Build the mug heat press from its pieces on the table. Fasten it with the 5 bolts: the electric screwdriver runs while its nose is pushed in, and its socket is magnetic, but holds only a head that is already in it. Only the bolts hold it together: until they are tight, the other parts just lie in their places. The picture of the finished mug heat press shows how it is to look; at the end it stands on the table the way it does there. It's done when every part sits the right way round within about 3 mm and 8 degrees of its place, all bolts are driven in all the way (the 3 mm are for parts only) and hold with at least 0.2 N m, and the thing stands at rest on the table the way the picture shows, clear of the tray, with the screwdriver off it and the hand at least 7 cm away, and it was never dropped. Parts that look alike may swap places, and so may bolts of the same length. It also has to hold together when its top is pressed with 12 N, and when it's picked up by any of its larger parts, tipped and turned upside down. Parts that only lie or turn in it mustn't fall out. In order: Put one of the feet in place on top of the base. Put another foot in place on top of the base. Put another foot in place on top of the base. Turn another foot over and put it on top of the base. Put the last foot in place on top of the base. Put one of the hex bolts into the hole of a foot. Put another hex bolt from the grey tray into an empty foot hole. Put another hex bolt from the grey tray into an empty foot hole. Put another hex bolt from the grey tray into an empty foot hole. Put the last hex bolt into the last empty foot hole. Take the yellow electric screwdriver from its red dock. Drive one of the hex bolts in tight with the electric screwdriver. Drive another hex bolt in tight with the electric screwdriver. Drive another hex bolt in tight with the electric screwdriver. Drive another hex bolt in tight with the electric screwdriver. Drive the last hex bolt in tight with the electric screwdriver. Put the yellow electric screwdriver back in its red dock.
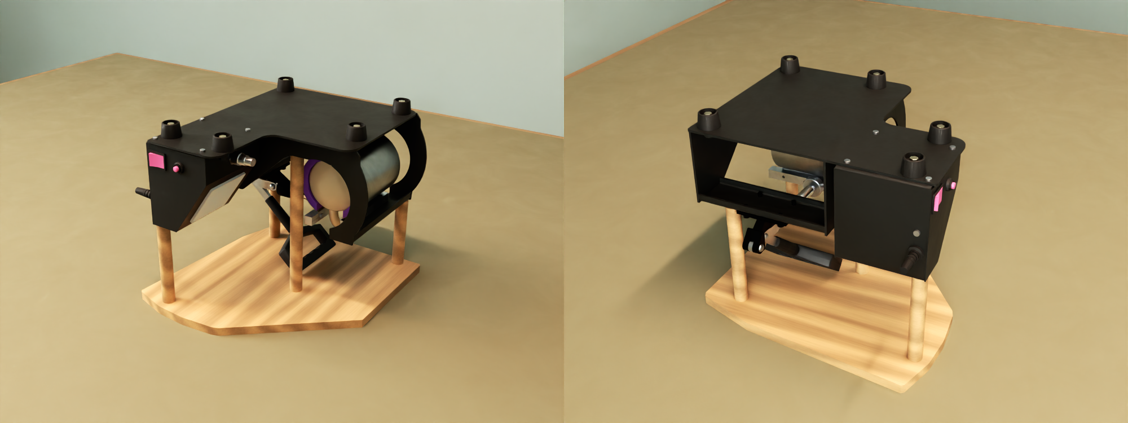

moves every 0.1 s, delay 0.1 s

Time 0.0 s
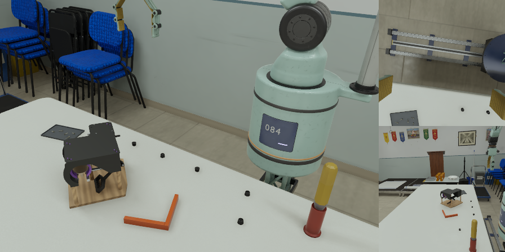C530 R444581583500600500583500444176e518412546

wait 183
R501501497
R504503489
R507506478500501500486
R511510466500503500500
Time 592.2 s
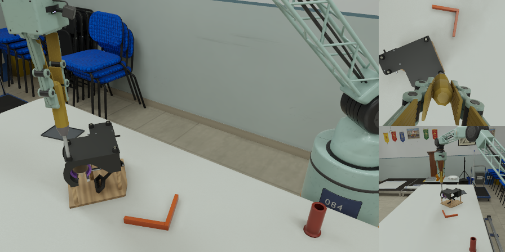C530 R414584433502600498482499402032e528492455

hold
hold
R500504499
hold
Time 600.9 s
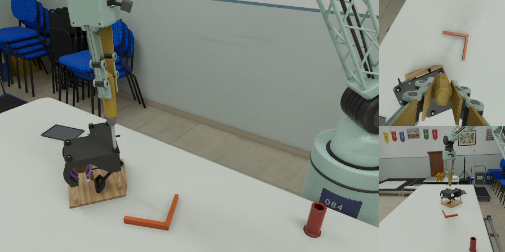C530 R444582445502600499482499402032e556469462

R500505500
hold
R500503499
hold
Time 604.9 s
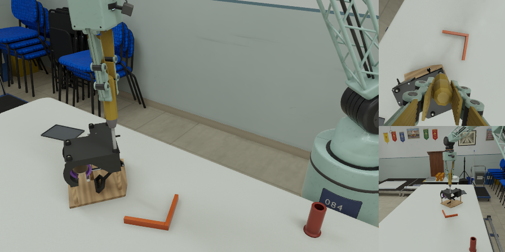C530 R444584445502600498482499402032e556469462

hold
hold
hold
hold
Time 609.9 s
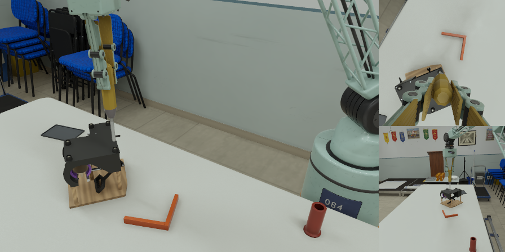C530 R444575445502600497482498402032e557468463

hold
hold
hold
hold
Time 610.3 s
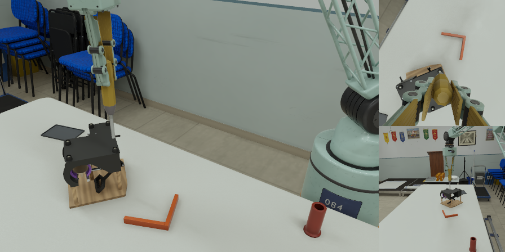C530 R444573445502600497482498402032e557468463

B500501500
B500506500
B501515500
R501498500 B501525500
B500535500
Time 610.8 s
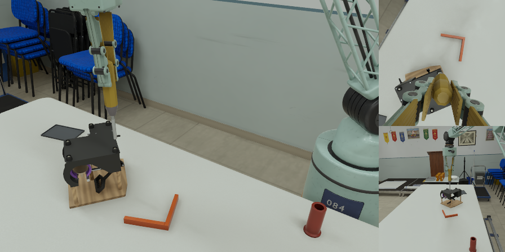C530 R447573442503600497482497402032e561468460

B500544500
B500551500
B500557500
B501562499
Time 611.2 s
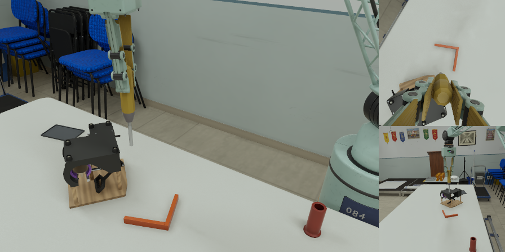C530 R463573432503600497482498402032e579468448

B501564499
B500565500
B500565500
B501563500
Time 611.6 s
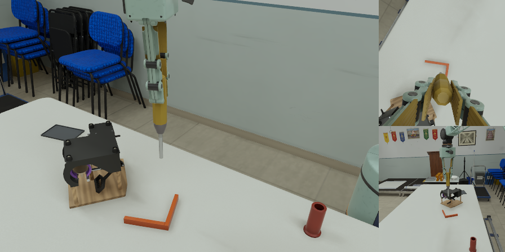C530 R486573417502600497482498402032e602468433

B501560500
B500554500
B500547499
B501539499
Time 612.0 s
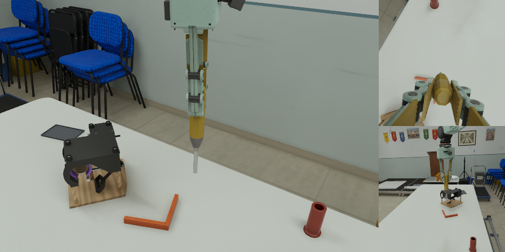C530 R507573403502600498482498402032e622468420

B500531500
B500521500
B500510500
hold
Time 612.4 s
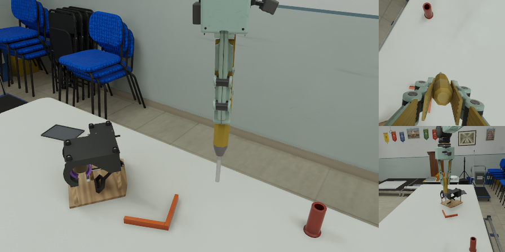C530 R516573396502600498481498402032e630468414

hold
hold
hold
hold
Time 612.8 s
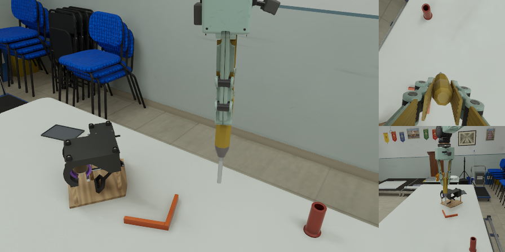C530 R516573397503600497481498402032e629468415

hold
hold
hold
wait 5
R503493500
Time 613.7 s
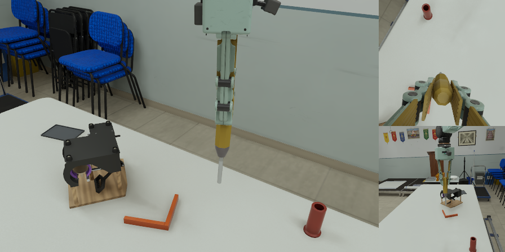C530 R516573397502600497481498402032e630468414

R507487501
R520489503
R535499506
R545507508
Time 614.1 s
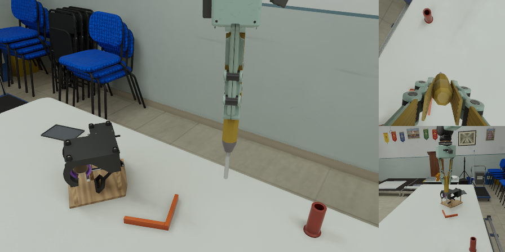C530 R524571398502600497481498402032e638463416

R548511508
R547514507
R547515507501500498500
R547515508
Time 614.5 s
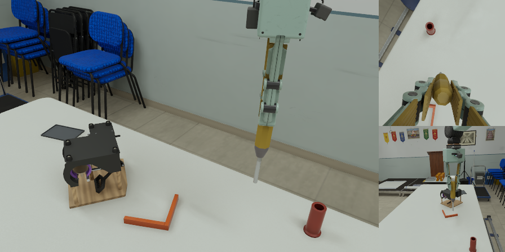C530 R544577401500600497481497402032e655455418

R547515508
R547517508
R547517508501500498500
R548518508
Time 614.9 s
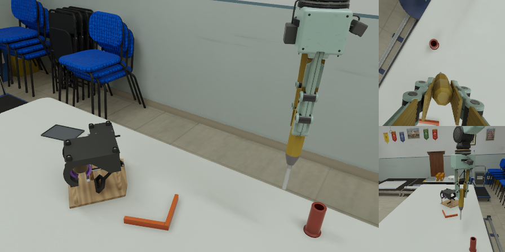C530 R564585405500600498481498402032e670450420

R547517507
R542517507
R537517506
R527515504
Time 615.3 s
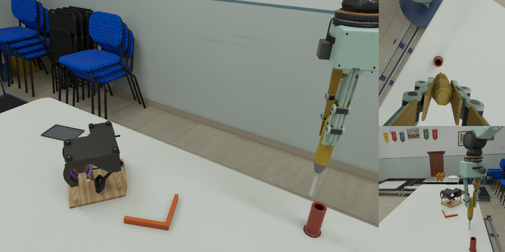C530 R583594408500600498481498402032e682447422

R516513503
R507507502
hold
hold
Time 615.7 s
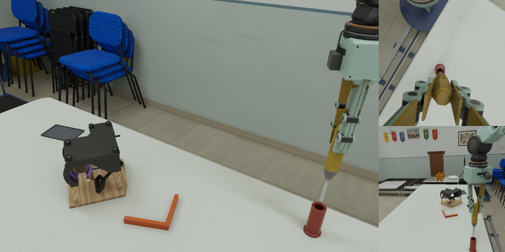C530 R587598409502600498481499402032e683447422

hold
hold
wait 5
R500507500
R500517500
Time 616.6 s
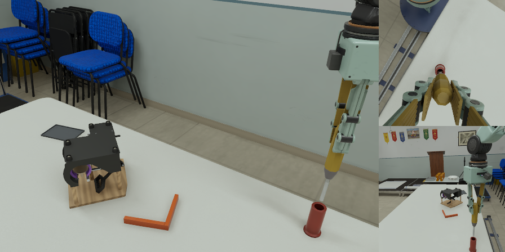C530 R587598409502600498481499402032e682447422

R499526500
R500530501
R500532500
R500533500
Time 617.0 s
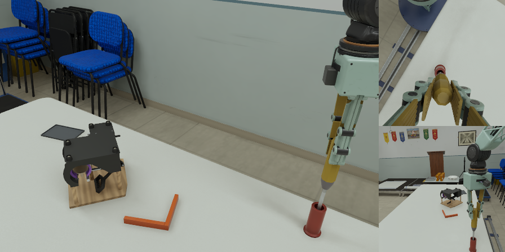C530 R587610409502600498481499402032e673449421

R500530500
R501527500
R501518500
R500509500
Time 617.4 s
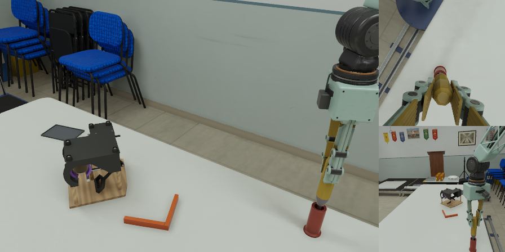C530 R587623409502600498481499402032e665452420

R500503500
R500502500
R500502499
R500501499
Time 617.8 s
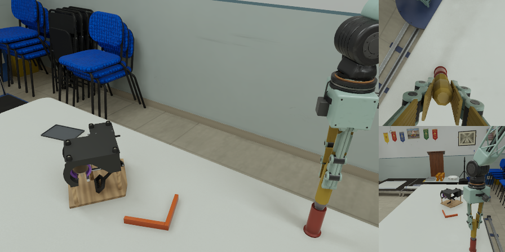C530 R587625409502600499481499402032e663452419

hold
hold
hold
hold
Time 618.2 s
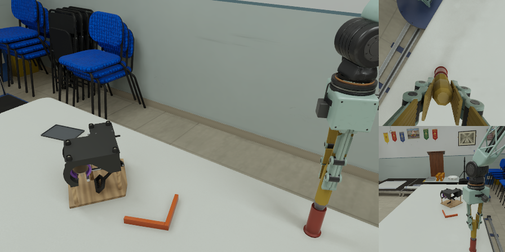C530 R587625409502600499482500402032e663452419

hold
R500500500499500500526
hold
hold
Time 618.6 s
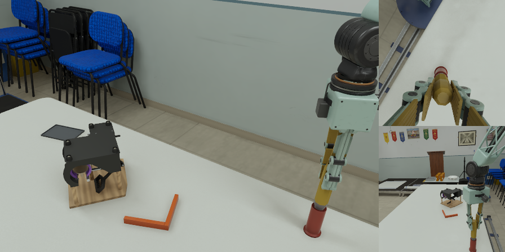C530 R587625409502600499482500402037e663452419

hold
hold
hold
hold
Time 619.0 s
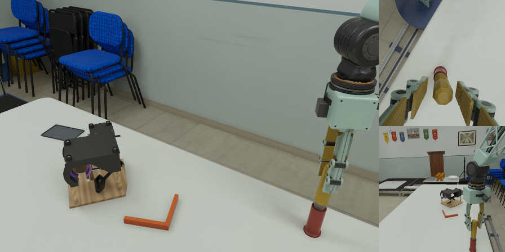C530 R587625409502600498481499402058e663452420

hold
R500498500
R500491499
R500482499
R500472500
R500467500
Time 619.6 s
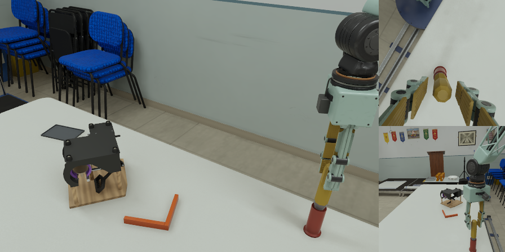C530 R587620409501600499482499402058e669450420

R500466500
R500471500
R500478500
R500486500
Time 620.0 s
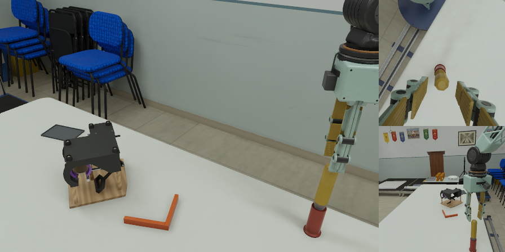C530 R587607409501600499482499402058e678448421

hold
hold
R500501500
hold
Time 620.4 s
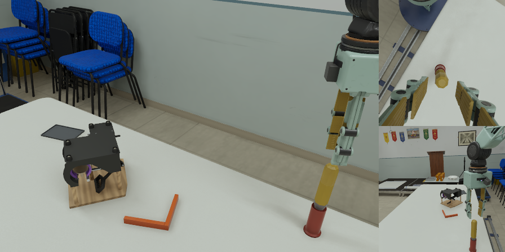C530 R587604409502600499482499402058e679448421

hold
hold
hold
hold
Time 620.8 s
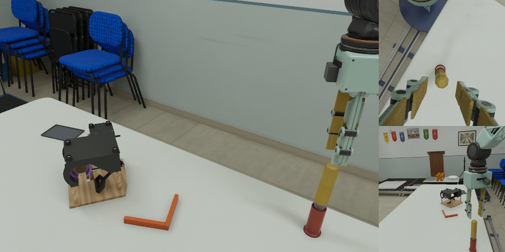C530 R587604409502600499481499402058e679448421

hold
hold
hold
hold
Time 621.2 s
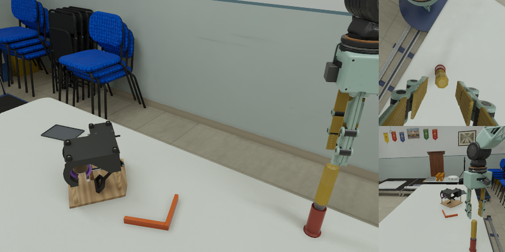C530 R587604409502600499481499402058e679448421

done
